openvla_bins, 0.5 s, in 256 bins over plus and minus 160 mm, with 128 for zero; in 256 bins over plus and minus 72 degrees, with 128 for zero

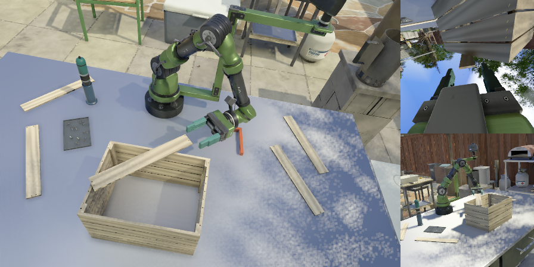R -13 8 838, -82 38 -43, 56 68 -46, 64. Camera 840, 12 -62 -77

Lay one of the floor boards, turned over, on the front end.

123 130 126 128 128 128 175
